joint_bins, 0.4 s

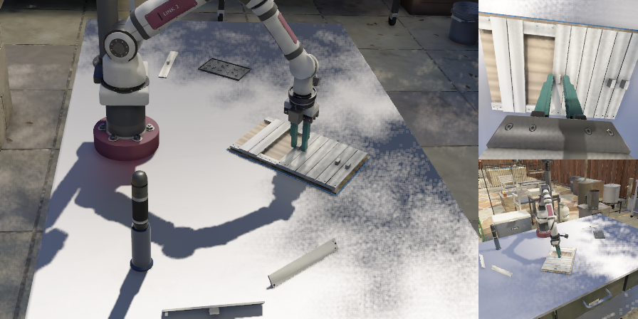R joints 12 47 95 4 40 95, 451 -62 33, 10 12 -99, 77 -64 0, 20. Camera 69 -1439 925, 13 82 -56, 99 -12 7

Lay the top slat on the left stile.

126 110 130 116 147 130 72
